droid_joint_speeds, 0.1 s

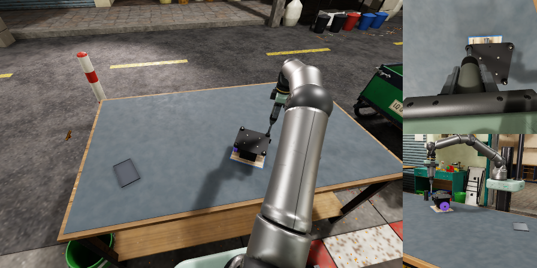R joints 33 55 8 53 -7 72 -86, 638 -337 268, 0 0 -100, -87 50 0, 35. Torso joints 587. Base. Camera 12 135 841, 69 -13 -71, -18 -98 0

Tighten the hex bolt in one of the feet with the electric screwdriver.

[0.00, -0.01, 0.00, 0.01, 0.00, 0.00, 0.00, 0.76, 0.000, 0.000, 0.000, 0.00]
